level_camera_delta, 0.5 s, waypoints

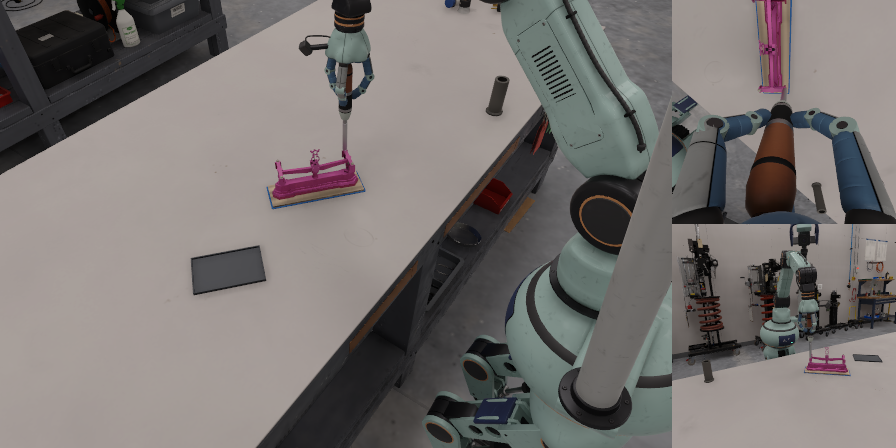R 19 608 965, -3 100 -5, 25 6 97, 22, tips 0 -25 144, 15 8 142, -14 7 142. Base. Camera 836, 0 73 69, 100 1 0

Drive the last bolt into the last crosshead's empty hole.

R500500500500500500485t500528484i480484484m520483484 B500500500
